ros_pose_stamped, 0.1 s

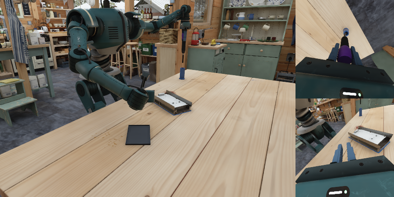R 446 -226 133, -49 84 -23, 87 50 -1, 14. L 293 535 317, 0 0 -100, -63 77 0, 35. Base. Camera 939 -918 436, -52 77 -36, 83 56 0
right_pose: {position: {x: 0.4463, y: -0.2261, z: 0.1334}, orientation: {x: -0.394, y: -0.678, z: -0.309, w: 0.538}}
right_gripper: {position: 0.0143}
left_pose: {position: {x: 0.2930, y: 0.5354, z: 0.3167}, orientation: {x: -0.336, y: 0.942, z: -0.001, w: 0.002}}
left_gripper: {position: 0.0345}
base: {forward: 0.0000, left: 0.0000, turn_left: 0.000}

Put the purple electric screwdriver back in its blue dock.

right_pose: {position: {x: 0.4465, y: -0.2263, z: 0.1341}, orientation: {x: -0.393, y: -0.678, z: -0.309, w: 0.538}}
left_pose: {position: {x: 0.2905, y: 0.5467, z: 0.3066}, orientation: {x: -0.329, y: 0.944, z: -0.001, w: 0.002}}
left_gripper: {position: 0.0000}
base: {forward: 0.0000, left: 0.0002, turn_left: 0.000}
